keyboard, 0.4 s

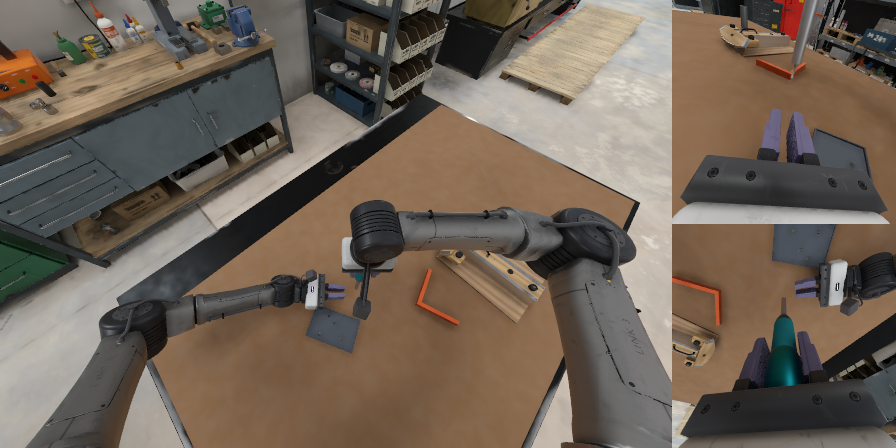R 59 472 163, 0 100 2, -100 0 0, 34. L 14 701 164, 99 14 0, 0 0 -100, 12. Base. Head 0 60. Camera 768, 0 87 50, 100 0 0

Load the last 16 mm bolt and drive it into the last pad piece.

R> d4 f1 w1 x34 L> d2 r2 s2 i1 e1
